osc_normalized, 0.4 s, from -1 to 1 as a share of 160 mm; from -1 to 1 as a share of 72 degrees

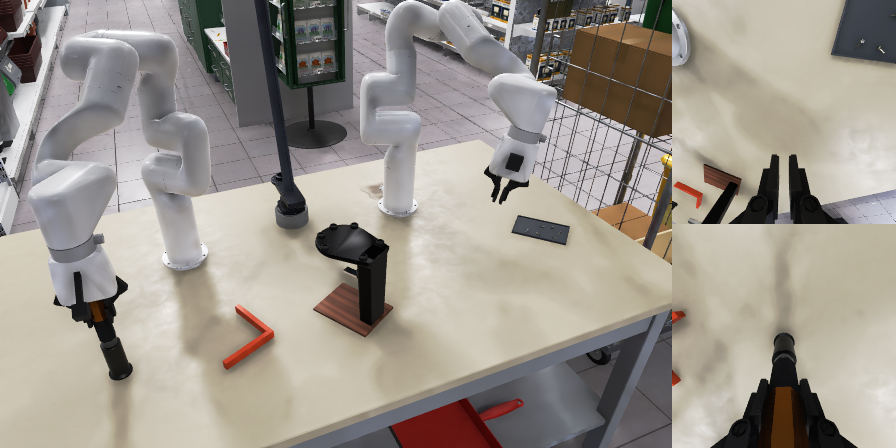R 421 -513 174, 0 0 -100, -6 -100 0, 30. L 363 463 182, 0 -25 -97, 64 74 -19, 10. Camera 1282 -328 856, -78 29 -55, 36 93 -3

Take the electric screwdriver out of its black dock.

[0.000, 0.000, 0.000, 0.000, 0.000, 0.000, 0.54, -0.164, 0.521, -0.149, 0.082, 0.026, 0.130, 0.78]
